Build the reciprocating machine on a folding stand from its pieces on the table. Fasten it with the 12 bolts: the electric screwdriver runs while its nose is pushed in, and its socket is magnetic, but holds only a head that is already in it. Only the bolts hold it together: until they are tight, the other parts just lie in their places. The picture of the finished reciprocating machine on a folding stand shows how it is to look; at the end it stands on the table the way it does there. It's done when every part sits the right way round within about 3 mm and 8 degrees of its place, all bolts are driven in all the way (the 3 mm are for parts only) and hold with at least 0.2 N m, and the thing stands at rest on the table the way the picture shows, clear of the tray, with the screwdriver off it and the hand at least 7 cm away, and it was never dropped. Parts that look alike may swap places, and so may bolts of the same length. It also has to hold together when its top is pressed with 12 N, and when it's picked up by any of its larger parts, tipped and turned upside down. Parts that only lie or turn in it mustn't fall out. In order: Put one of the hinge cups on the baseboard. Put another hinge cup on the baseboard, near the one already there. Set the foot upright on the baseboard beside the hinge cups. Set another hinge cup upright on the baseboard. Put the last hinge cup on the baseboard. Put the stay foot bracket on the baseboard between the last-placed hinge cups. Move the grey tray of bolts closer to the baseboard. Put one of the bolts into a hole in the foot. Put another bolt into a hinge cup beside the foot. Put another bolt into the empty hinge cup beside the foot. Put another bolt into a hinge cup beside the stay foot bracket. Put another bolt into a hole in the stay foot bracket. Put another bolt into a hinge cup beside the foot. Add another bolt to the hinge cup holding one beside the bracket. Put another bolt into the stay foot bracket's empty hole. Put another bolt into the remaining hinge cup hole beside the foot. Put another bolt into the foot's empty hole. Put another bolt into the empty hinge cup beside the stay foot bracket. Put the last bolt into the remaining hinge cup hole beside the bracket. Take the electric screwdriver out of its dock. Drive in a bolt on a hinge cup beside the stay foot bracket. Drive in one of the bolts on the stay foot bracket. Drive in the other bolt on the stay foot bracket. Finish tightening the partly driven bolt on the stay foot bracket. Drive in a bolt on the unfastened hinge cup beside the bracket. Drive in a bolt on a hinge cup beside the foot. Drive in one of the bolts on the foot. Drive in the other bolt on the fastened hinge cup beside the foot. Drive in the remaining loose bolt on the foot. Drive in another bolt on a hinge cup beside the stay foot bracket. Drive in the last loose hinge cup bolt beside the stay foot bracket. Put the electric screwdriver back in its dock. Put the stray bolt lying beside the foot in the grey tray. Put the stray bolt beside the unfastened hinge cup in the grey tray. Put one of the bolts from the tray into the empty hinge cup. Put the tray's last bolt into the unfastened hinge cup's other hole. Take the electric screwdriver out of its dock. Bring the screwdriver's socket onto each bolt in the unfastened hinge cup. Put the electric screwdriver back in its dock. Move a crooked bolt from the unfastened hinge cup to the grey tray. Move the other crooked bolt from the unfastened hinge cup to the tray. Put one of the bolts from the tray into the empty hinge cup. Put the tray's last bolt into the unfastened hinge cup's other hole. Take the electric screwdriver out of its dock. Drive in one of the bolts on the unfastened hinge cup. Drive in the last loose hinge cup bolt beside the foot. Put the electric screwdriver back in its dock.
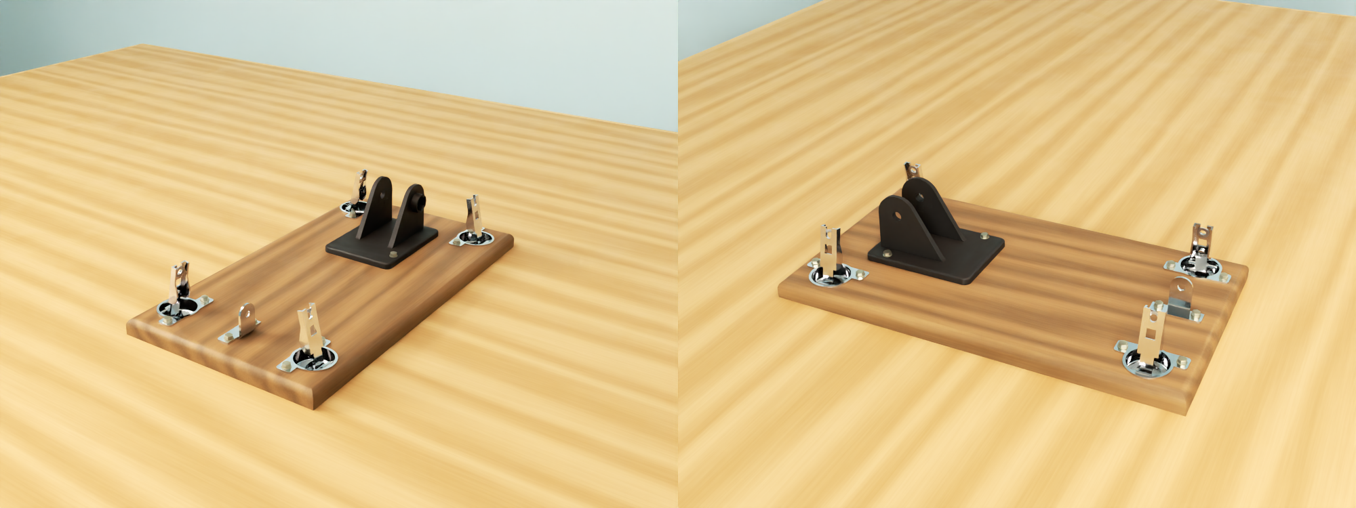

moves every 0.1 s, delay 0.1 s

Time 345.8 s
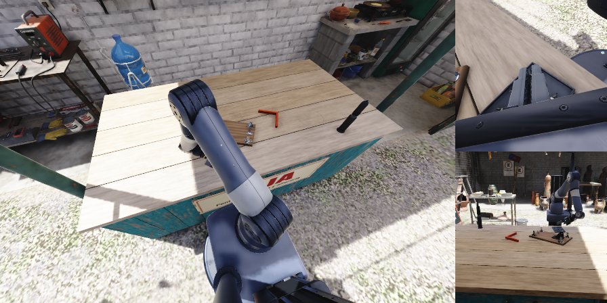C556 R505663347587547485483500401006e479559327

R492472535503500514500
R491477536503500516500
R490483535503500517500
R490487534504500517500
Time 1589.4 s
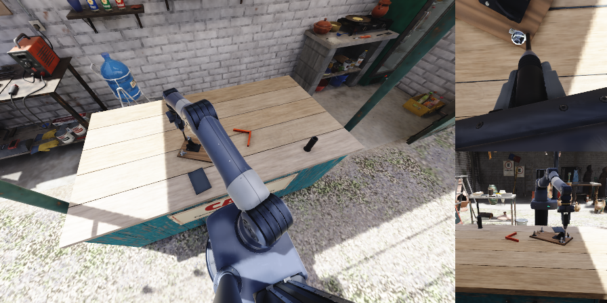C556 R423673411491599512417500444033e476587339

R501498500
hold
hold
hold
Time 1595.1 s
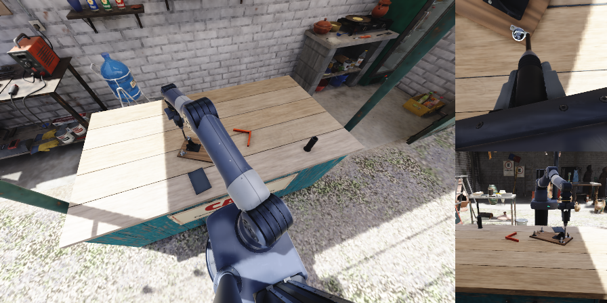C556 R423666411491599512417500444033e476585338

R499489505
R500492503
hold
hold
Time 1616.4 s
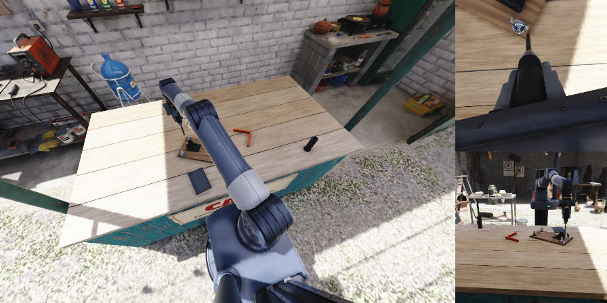C556 R422662414491599512417500444033e476587339

hold
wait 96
R502500498
R503502496
R504502495
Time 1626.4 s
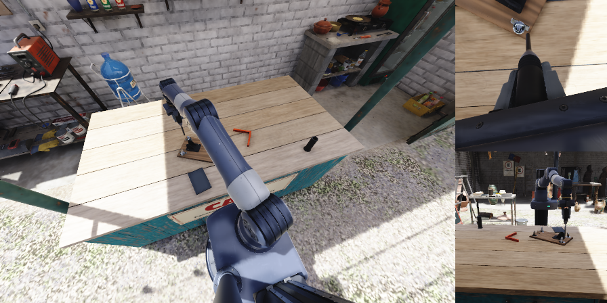C556 R422662413491599512417500444033e476587339

R504502496
R504502496
R504503496
R503502497
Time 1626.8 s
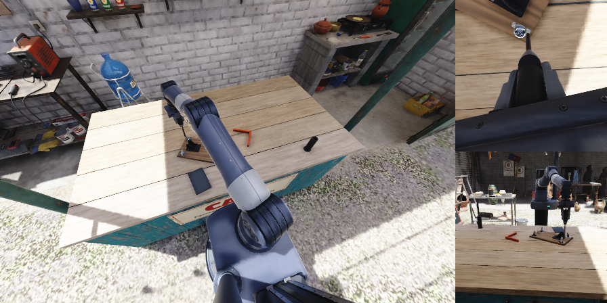C556 R423664412491599512417500444033e477584338

R503503497
R503503497
R502503497
R501503498
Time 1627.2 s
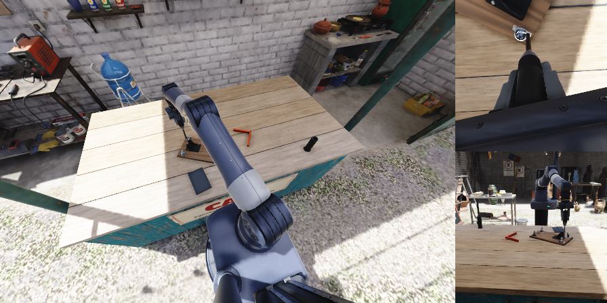C556 R424666411491599512417500444033e477583338

R501503498
R502504498
R502504499
R501504499
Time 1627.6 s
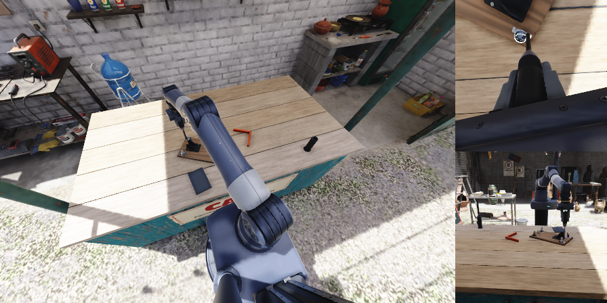C556 R424669410491599512417500444033e477583338

R501503500
R501503499
R501504499
R501503499
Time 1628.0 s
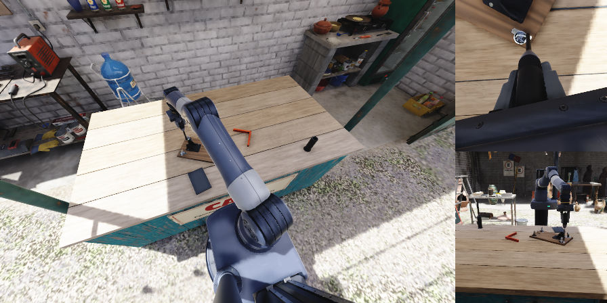C556 R424671410491599512417500444033e476585338

R501502500
R502500500
R502500499
R501498499
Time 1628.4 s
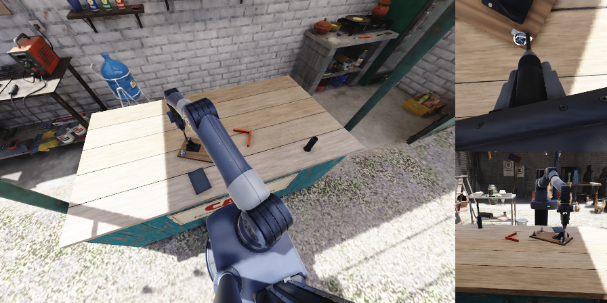C556 R424673411491599512417500444033e476586338

R500498500
hold
R501498500
R501497500
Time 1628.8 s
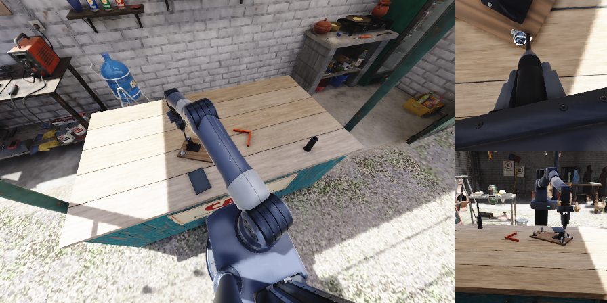C556 R424673411491599512417500444033e476586338

R500498501
hold
R501498500
hold
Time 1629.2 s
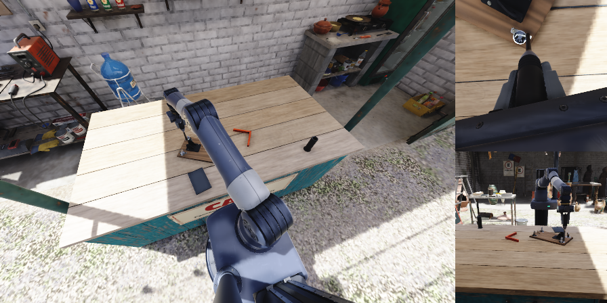C556 R424673411491599512417500444033e476587339

hold
hold
hold
hold
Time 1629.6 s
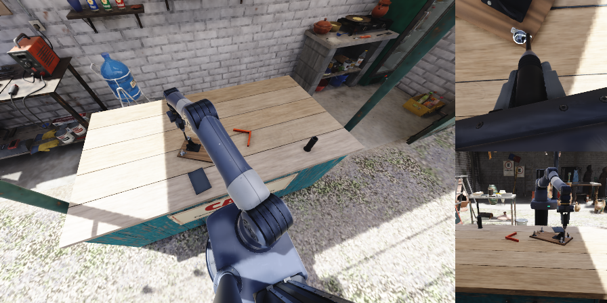C556 R424672411491599512417500444033e476587339

hold
hold
hold
hold
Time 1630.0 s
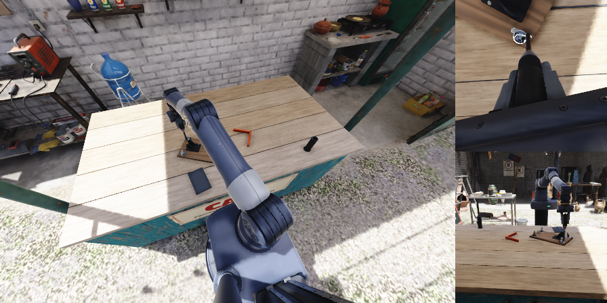C556 R424672411491599512417500444033e476587339

hold
hold
hold
hold
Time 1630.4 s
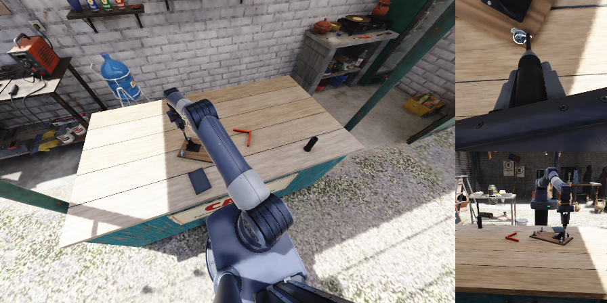C556 R424672411491599512417500444033e476587339

hold
hold
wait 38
R500498499
R499498498
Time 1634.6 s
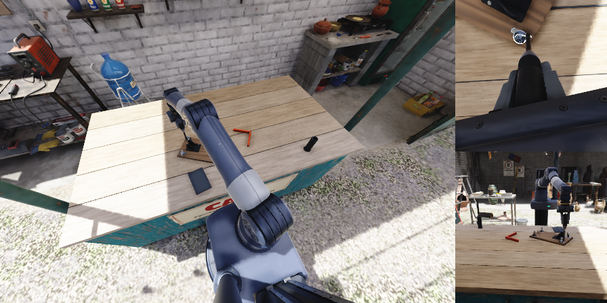C556 R424672411491599512417500444033e476587339

R499498498
R499498499
R499498499
R499498499
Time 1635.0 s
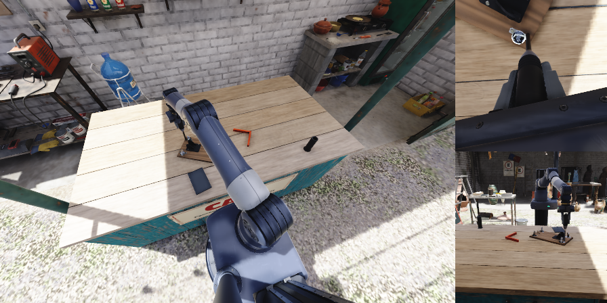C556 R423673411491599512417500444033e476587339

R499497499
R499498500
R499498500
R499498500
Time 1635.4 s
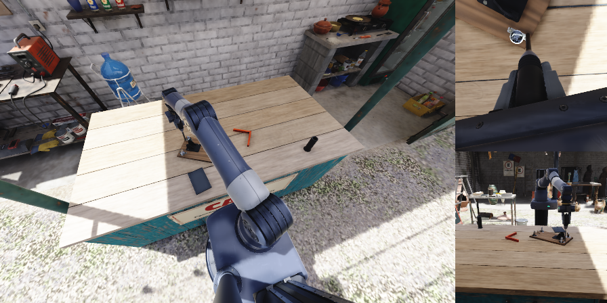C556 R422672411491599512417500444033e475588339

R499498500
R500498501
R500498501
R500499501
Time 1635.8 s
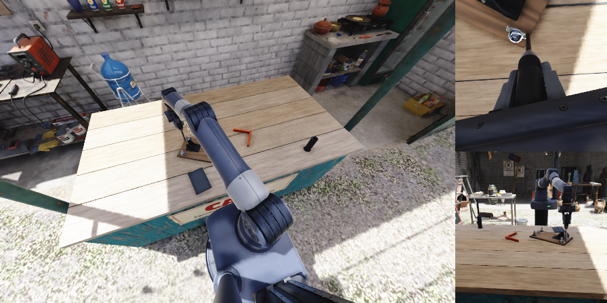C556 R421672411491599512417500444033e475589339

R500499500
R500498499
R500497499
R500496499
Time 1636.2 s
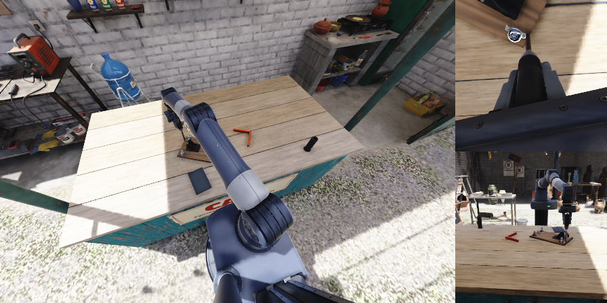C556 R420673412491599512417500444033e474591339

R500495498
R500494498
R501492499
R502491499
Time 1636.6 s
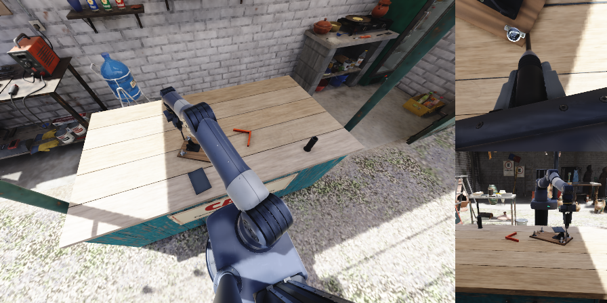C556 R420671411491599512417500444033e474590339

hold
R501497499
hold
hold
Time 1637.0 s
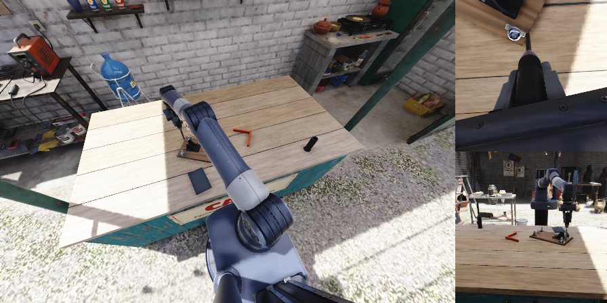C556 R420669411491599512417500444033e474589338

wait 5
R502495500
R503491501
R504486502
R505483503
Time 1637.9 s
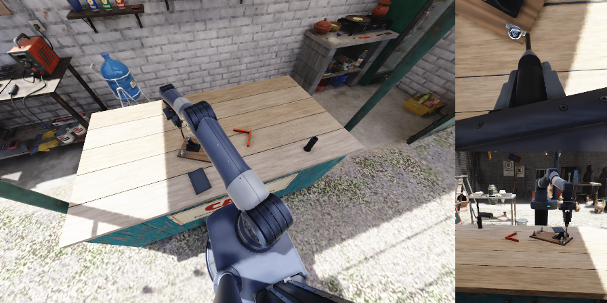C556 R420667412491599512417500444033e475588338

R505483503
R504487503
R503492502
R503496501
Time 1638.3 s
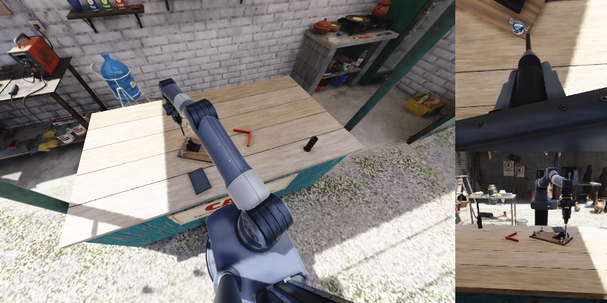C556 R421662413491599512417500444033e476587339

hold
R501498499
hold
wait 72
R502500498
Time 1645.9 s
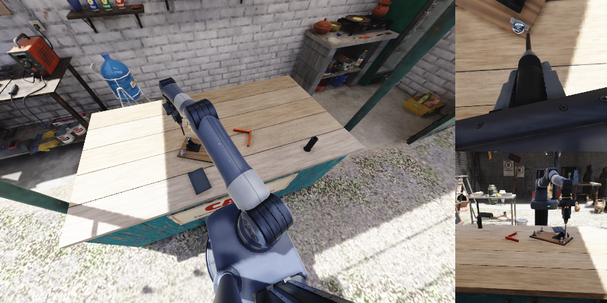C556 R422662414491599512417500444033e476587339

R504504497
R504508497
R503510498
R501510499
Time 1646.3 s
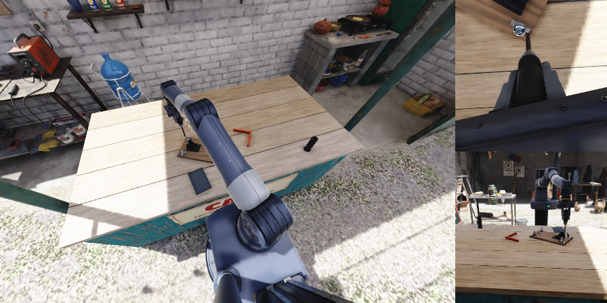C556 R422665413491599512417500444033e476586339

R501508499
R501507499
R501505499
R501504499
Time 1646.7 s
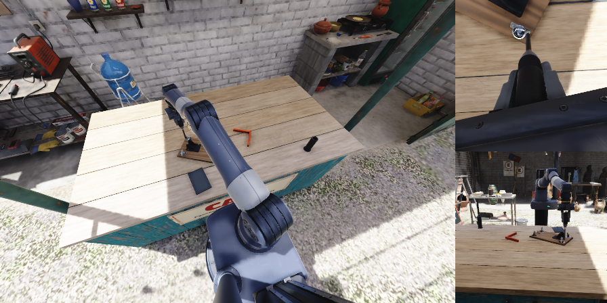C556 R422669413491599512417500444033e476588339

R501502499
hold
R502499499
R502499500
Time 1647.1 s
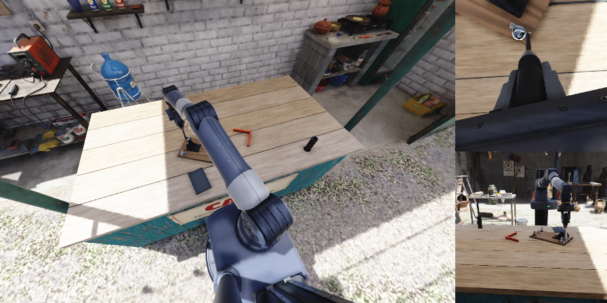C556 R422671413491599512417500444033e476589339

hold
R501498499
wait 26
R501499499
hold
